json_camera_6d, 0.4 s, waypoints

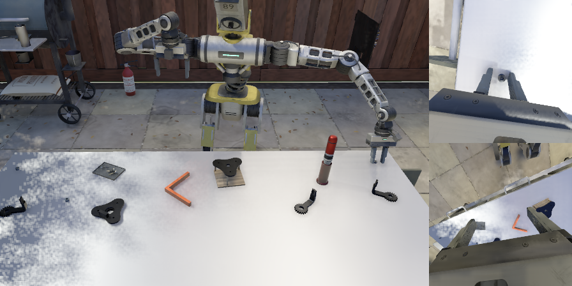R -171 -283 1373, -1 82 57, 99 10 -12, 110. L 716 76 1474, 0 94 35, -100 1 -2, 34. Base. Camera 1685, 1 -82 -58
{"right": {"position": [-0.171, -0.283, 1.373], "rotation": [0.155, -0.564, 0.811, 0.988, 0.096, -0.123], "gripper": 0.110}, "left": {"position": [0.716, 0.076, 1.474], "rotation": [0.025, 0.349, -0.937, -1.000, 0.006, -0.024], "gripper": 0.034}, "base": [0.000, 0.000, 0.000]}

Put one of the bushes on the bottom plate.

{"right": {"position": [-0.171, -0.283, 1.373], "rotation": [0.155, -0.564, 0.811, 0.988, 0.096, -0.122], "gripper": 0.110}, "left": {"position": [0.715, 0.076, 1.475], "rotation": [0.025, 0.350, -0.937, -1.000, 0.008, -0.024], "gripper": 0.000}, "base": [0.000, 0.000, 0.000]}
